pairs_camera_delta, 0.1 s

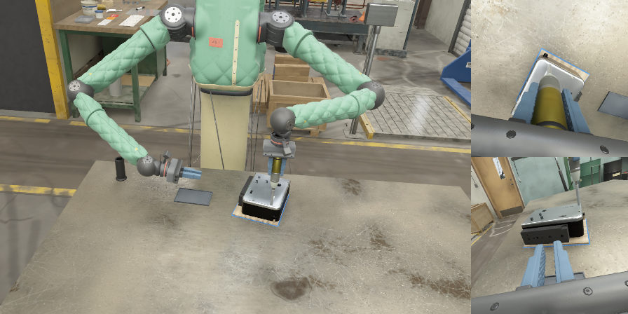R -152 73 1671, 98 18 5, -5 51 -86, 14. L 148 54 1505, -6 86 50, -100 -8 1, 33. Base. Camera 1041, 5 -86 -51

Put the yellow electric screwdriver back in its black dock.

R: position x=+0 y=+0 z=+0 | L: position x=+2 y=-3 z=-1 rotation rx=+0.4 ry=+0.1 rz=-0.1 grip=-33
